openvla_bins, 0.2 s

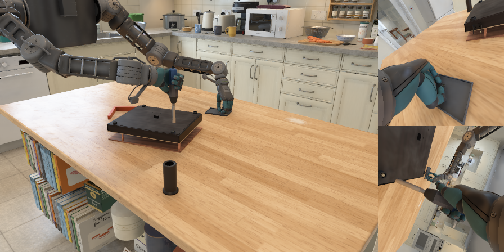R -1 -128 1063, 95 30 10, 1 -35 94, 0, tips 65 96 78, 21 33 76, 5 29 62, -11 31 64. L 158 -61 1515, -12 94 32, -38 -34 86, 2, tips 17 -35 106, 18 -60 107, 7 -44 74, -10 -40 66. Base. Camera 521, -1 -92 -38

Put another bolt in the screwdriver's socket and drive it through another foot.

128 128 128 128 128 128 0 128 128 128 128 128 128 128 128 128 128 128 128 129 130 128 128 128 128 6 128 128 128 128 128 128 128 128 128 128 128 128 128 128 128
